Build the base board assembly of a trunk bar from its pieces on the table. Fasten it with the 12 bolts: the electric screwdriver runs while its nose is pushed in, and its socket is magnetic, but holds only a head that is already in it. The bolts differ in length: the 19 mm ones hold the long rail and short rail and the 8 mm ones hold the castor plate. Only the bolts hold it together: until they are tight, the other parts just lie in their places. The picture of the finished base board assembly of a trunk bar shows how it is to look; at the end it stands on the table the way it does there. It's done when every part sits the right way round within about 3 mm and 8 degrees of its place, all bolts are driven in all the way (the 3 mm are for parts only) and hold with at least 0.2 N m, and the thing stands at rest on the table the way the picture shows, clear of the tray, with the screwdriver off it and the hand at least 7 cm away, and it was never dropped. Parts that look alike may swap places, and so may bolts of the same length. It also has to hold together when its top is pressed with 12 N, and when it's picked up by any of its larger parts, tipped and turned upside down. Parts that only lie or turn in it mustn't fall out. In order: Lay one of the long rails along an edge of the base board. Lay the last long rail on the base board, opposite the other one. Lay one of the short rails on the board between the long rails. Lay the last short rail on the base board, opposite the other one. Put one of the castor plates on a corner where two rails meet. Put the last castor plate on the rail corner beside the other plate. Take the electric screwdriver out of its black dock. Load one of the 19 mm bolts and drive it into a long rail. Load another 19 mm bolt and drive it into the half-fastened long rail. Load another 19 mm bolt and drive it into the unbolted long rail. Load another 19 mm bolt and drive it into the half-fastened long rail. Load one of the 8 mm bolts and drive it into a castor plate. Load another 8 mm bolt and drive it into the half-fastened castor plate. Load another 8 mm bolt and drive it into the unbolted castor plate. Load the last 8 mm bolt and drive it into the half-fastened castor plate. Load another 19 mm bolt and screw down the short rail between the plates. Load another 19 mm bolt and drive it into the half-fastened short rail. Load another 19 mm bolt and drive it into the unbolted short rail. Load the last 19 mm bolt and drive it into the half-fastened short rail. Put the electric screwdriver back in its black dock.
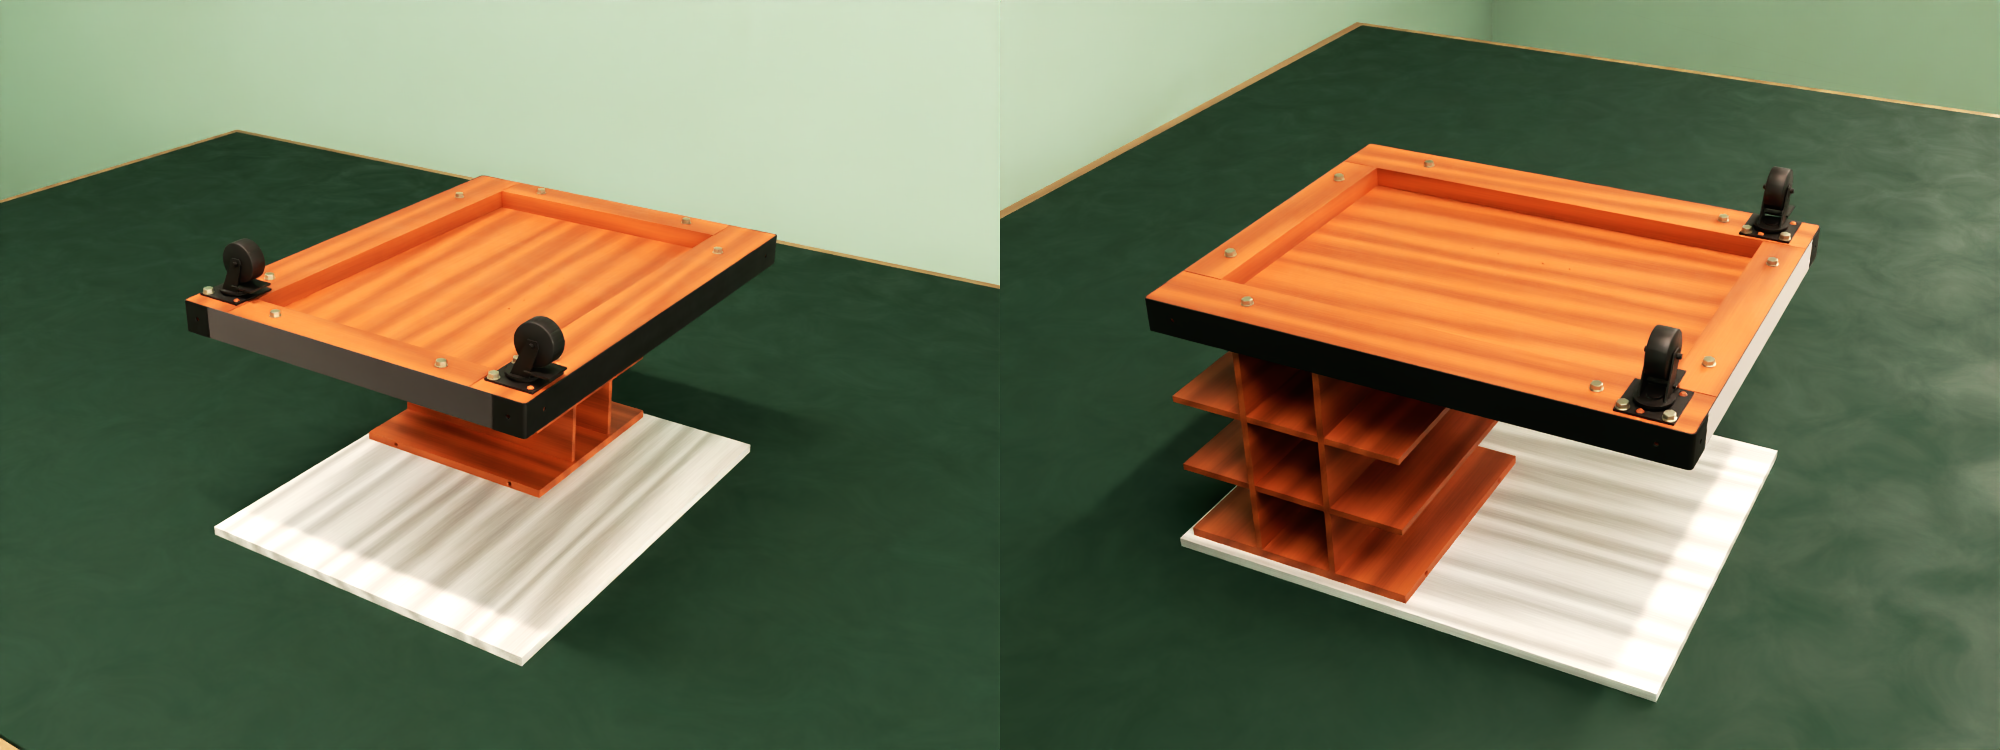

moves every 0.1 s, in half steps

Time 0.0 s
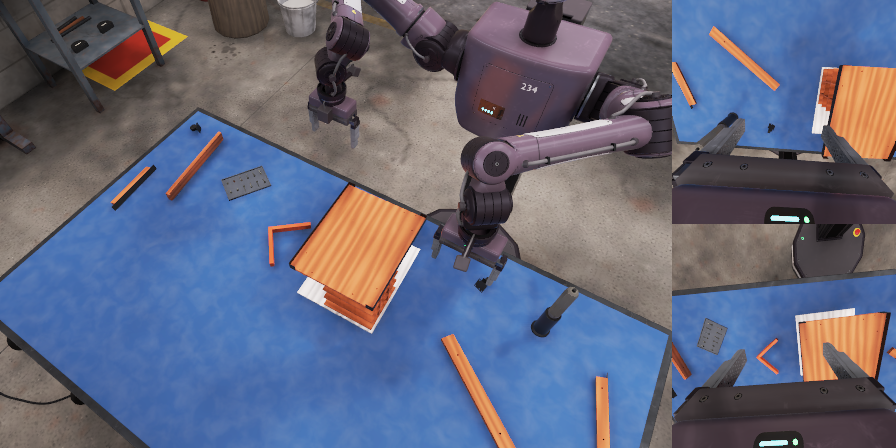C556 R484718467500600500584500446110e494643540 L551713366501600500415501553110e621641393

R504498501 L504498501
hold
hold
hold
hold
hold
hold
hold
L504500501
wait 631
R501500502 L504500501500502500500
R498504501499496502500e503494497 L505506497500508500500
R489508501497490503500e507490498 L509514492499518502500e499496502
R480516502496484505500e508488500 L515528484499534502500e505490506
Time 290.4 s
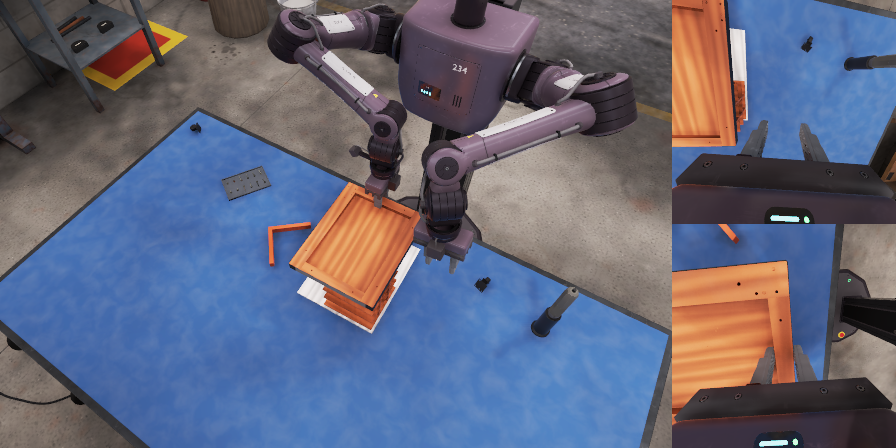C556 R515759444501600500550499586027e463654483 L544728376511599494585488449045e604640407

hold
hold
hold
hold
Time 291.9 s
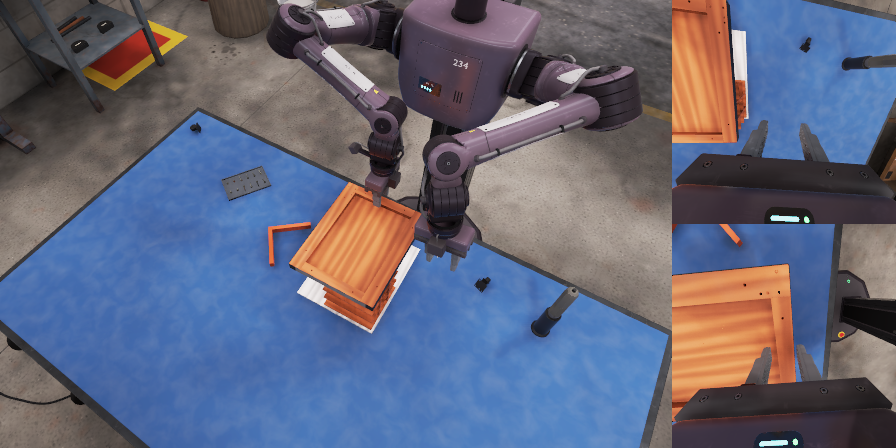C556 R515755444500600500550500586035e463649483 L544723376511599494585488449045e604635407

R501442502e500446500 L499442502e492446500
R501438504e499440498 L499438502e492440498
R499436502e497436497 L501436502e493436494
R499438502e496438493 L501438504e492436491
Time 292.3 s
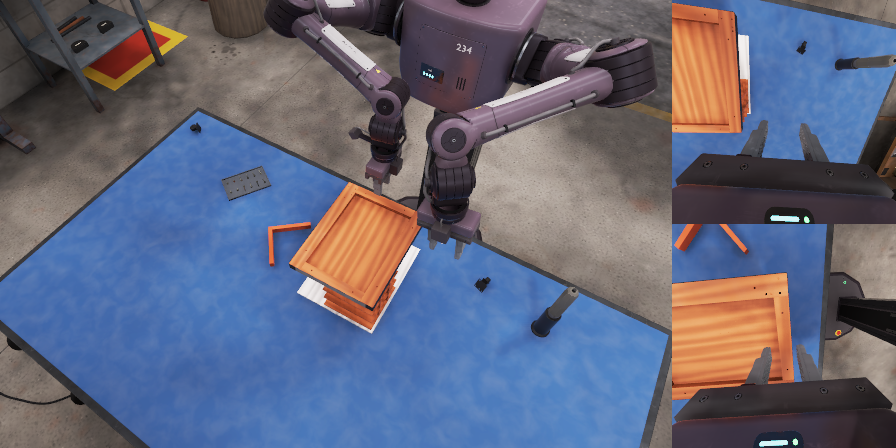C556 R515742444500600500550500586035e464636484 L544710375510599494585488449045e604623408

R501444502e495444490 L499444504e491438487
R501456502e493454488 L499454502e493446483
R499468502e494464486 L499468502e493458481
R499482502e493480488 L501482502e493474483
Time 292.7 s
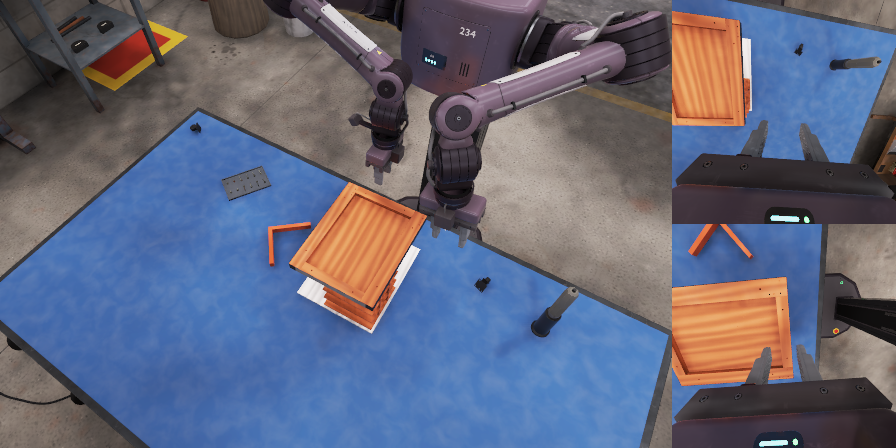C556 R515732444500600500550500586035e464626484 L544700376510599494585488449045e604613408

L501494502
hold
hold
hold
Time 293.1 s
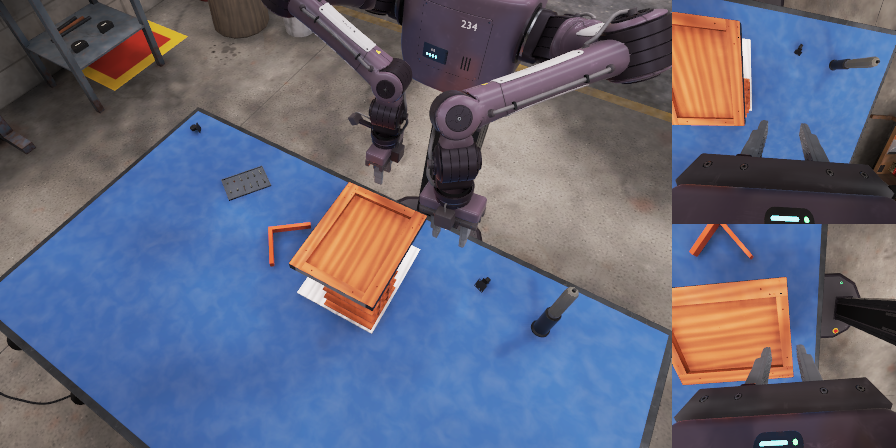C556 R515731444500600500550500586035e463625483 L544699375511599494585488449045e604611407

hold
hold
hold
hold
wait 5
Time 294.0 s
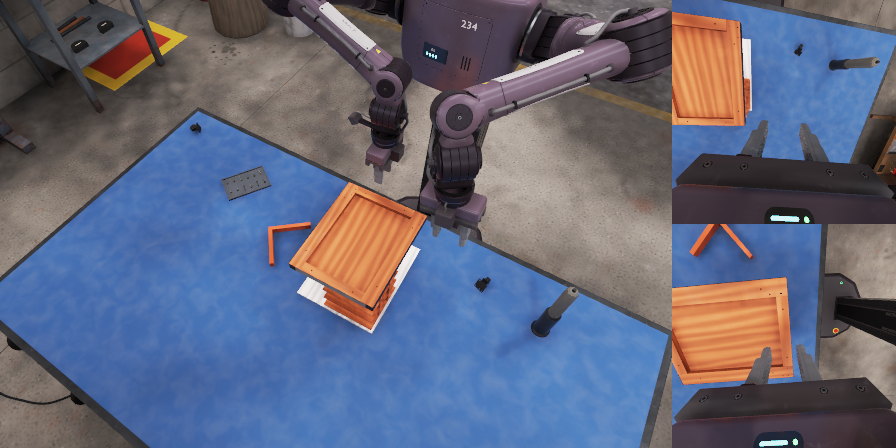C556 R515731444500600500550500586035e463625483 L544699375511599494585488449045e604611407

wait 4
L501500504
L507508506499502502500
L514518508497504503500
L528536517496506505500
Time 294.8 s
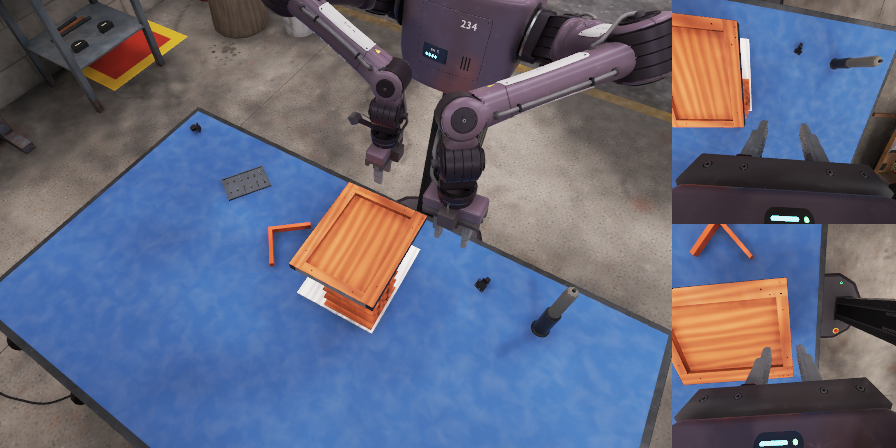C556 R515731444500600500550500586035e463625483 L546702376509599492584488448045e607612406

L541552525493510508500
L550564530492512512500
L551570530492514514505
L551574532492514512500e578558484
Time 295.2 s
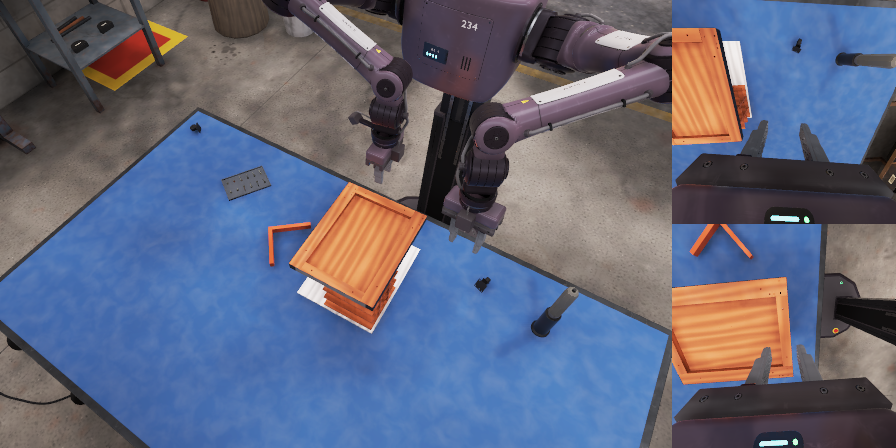C556 R515731444500600500550500586035e463625483 L557717382499599486580493440045e623619404

L549576531492512512509e580580484
L546580528492512512500e581594493
R499500504 L544582526492514512500e580598505
L542580525492514512500e578590519
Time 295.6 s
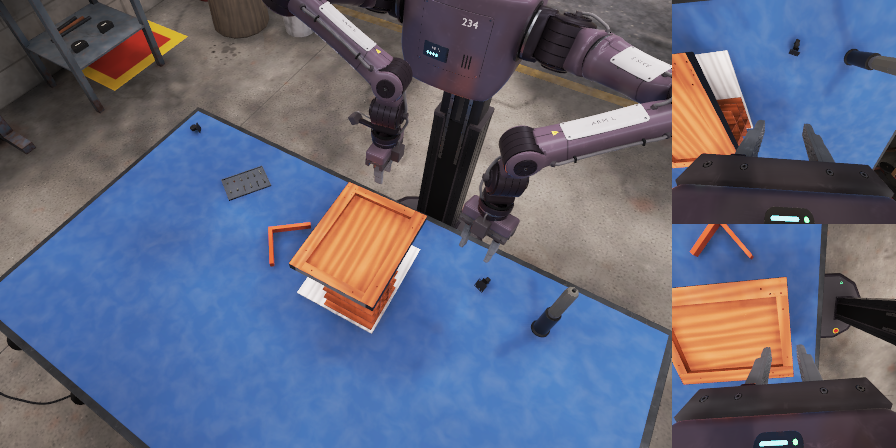C556 R515731444500600500550500586035e463625483 L567735388488598481574496433054e641638402

L542580525493512510500
L542580525493510510500e566562539
Re498502499 L541580525492512512500
L541582525495512511500e559544547
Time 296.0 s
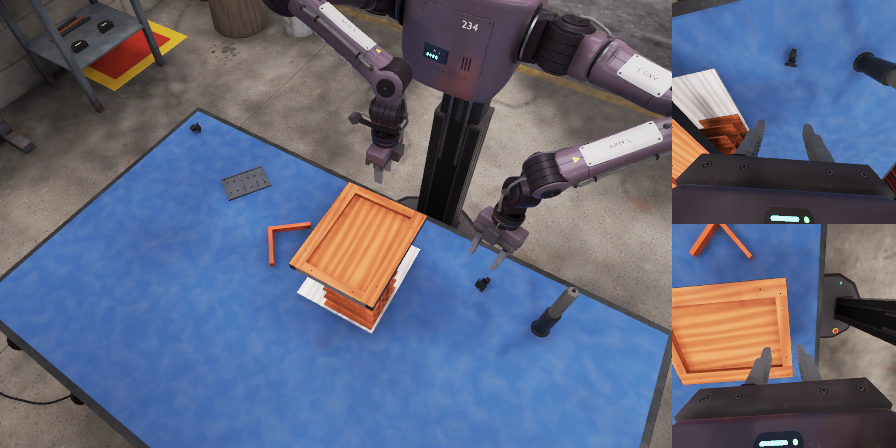C556 R515730444500600500550500586035e463625483 L576753393478595478568498426054e656652410

L539582522495510511500
L541586523493510510500
L536580519492512512500e524522526
L533576521495510511500
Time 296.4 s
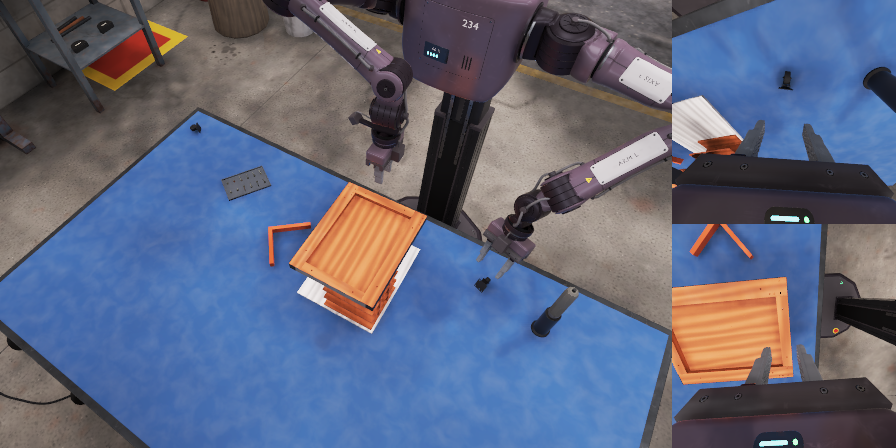C556 R515731444500600500550500586035e463625483 L585772397470592476562500421054e664658418

L530566519495508509500e504522507
Re501496496 L521546515496508507500
L514528508496506505500e496510499
L503512503
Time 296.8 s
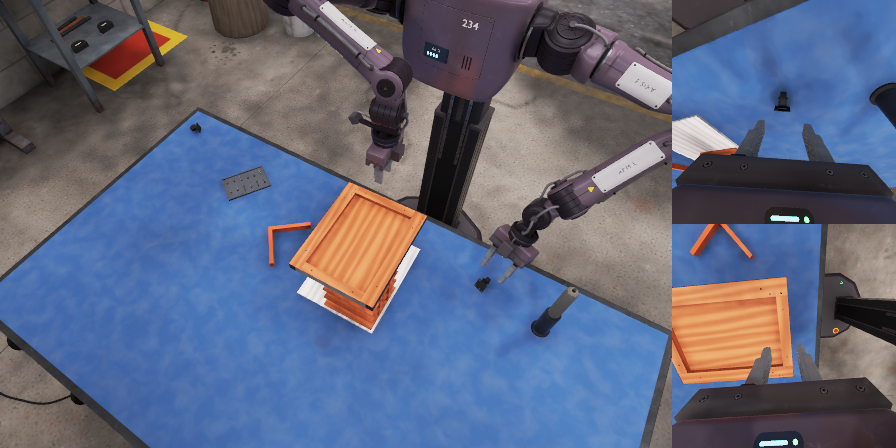C556 R515731444500600500550500586035e463625483 L589782399465590475558500419054e665661419

hold
hold
hold
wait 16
L498504501
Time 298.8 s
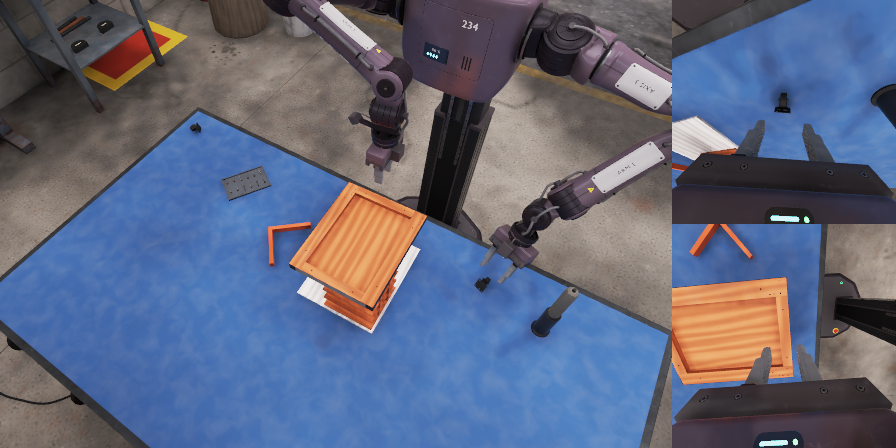C556 R515731444500600500550500586035e463625483 L589782399464590475558500419054e665662419

L492512500500498500500
L487526496
L483538495500498500500e470532476
L483538495
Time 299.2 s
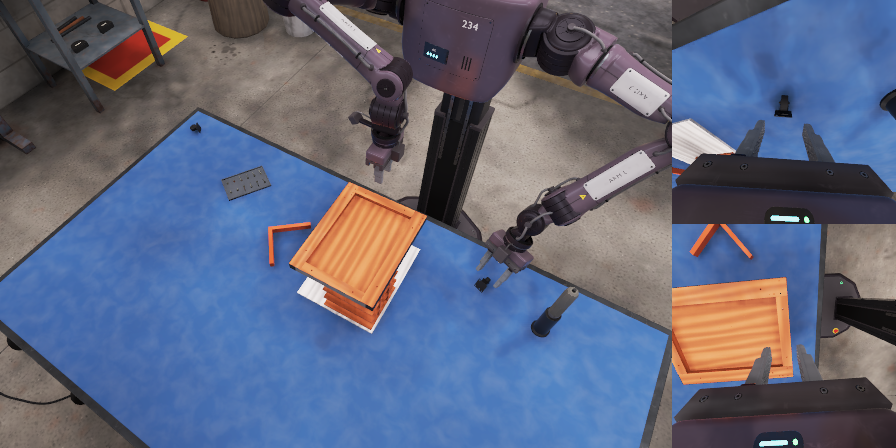C556 R515731444500600500550500586035e463626483 L586788398465590475559501419054e660666415

L486530498500498500500e479528487
L489522497
L492522498
L492516498
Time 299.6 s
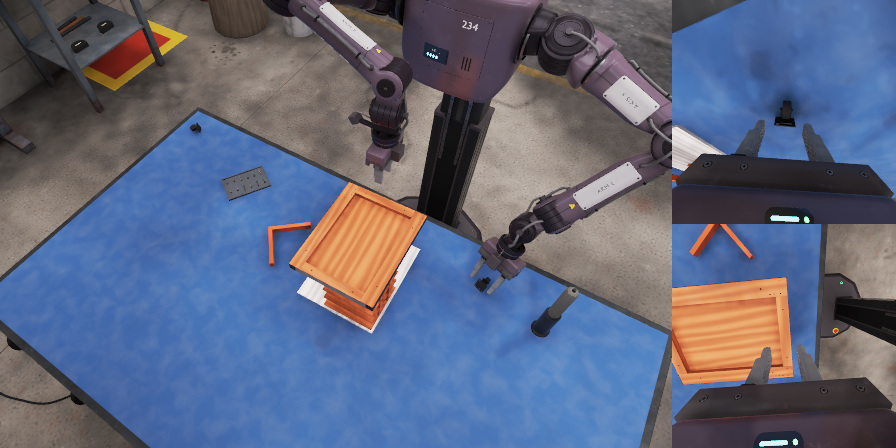C556 R515731444500600500550500586035e463625483 L584794397465590475560501420054e656671412

L494510498
L498504499
L498502501
hold
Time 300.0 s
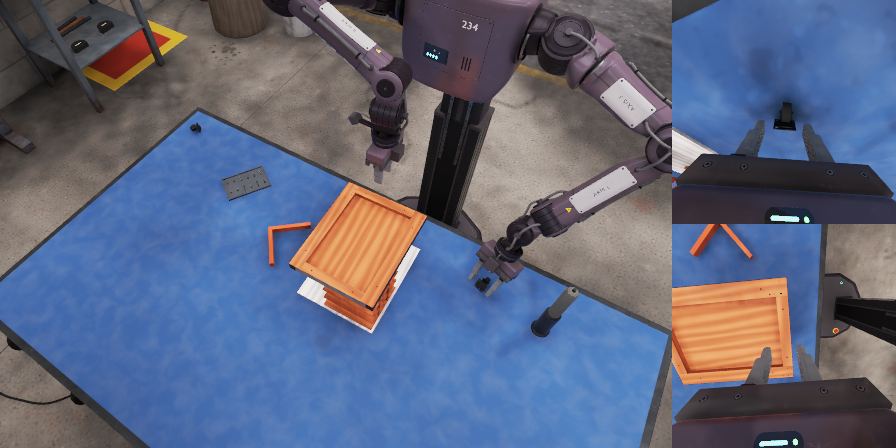C556 R515731444500600500550500586035e463625483 L583796396465590475560501420054e654672412

L499500502
L499498502500500500460
L499498502500500500460
L499498502498500499460
hold
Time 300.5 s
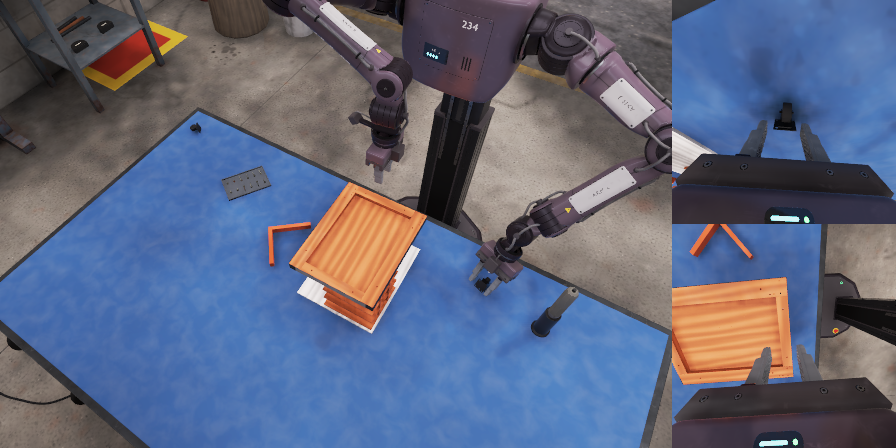C556 R515731444500600500550500586035e463626483 L583796396465590474560500420039e654672411

L501498504500500500460
hold
L499498502
hold
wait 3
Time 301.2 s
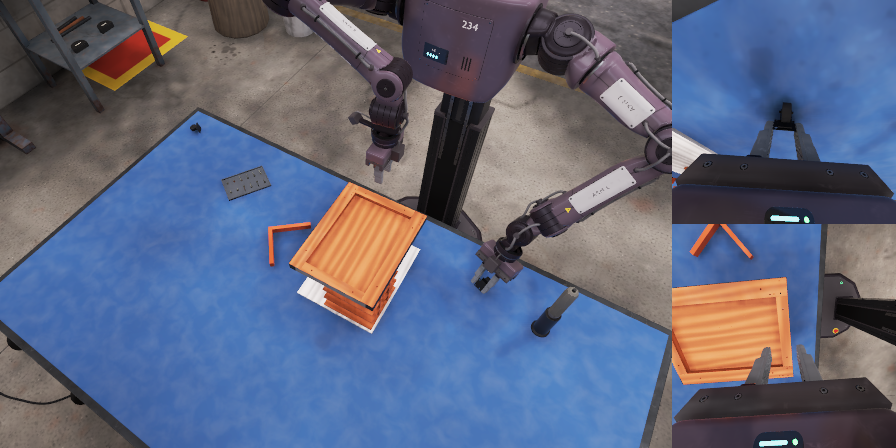C556 R515731444500600500550500586035e463626483 L583796396465590474560500420029e654672412

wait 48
R499500502 L499496502
R499498498497498497500 L499486502
R498496491493496494500 L499472502
R496496484488494490500 L499456502
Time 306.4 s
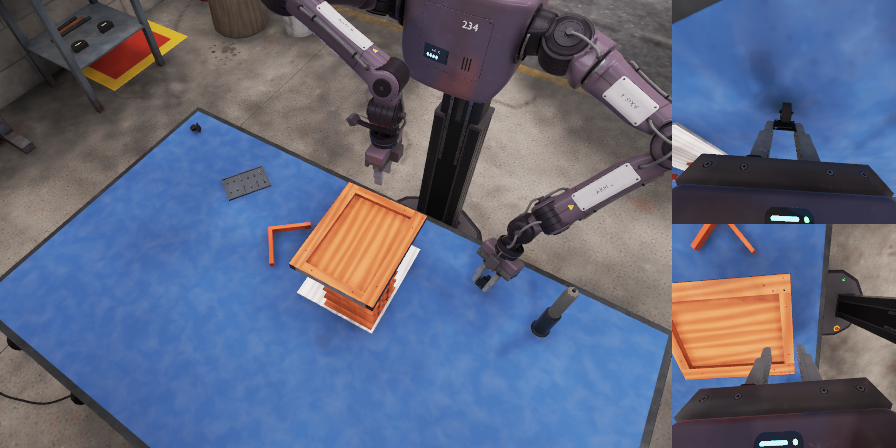C556 R515731442503600497549501587035e462626485 L583792396465590474560500420029e656671412

R497494474482490484500 L501444504
R496492463475486480500 L497438503500498500500
R494492457471482477500 L491436502501496502500
R495492453468482474500 L475436499508486509500
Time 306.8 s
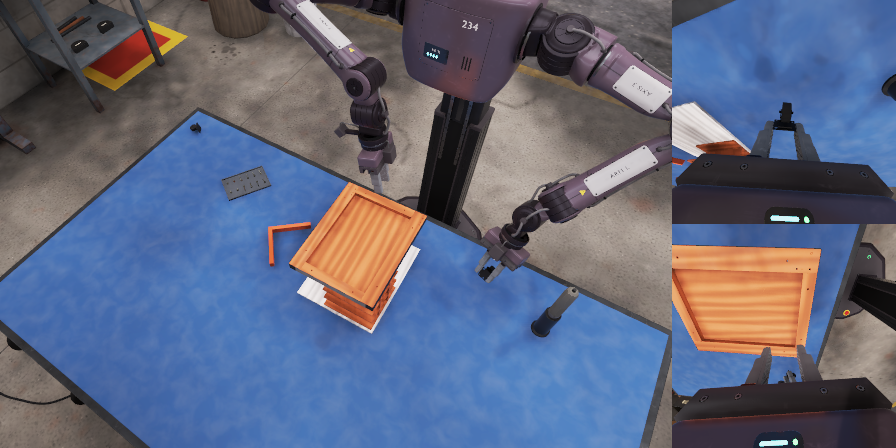C556 R514729433520596480539511591035e453630494 L582778396464590474562502422029e662664417

R495492448466482475500e462532551 L460436494514476517500
R493494446463482476500 L440438490520466523500
R492496443463484476500 L427438486525456528500
R492500443463484478500 L421440485526452531500
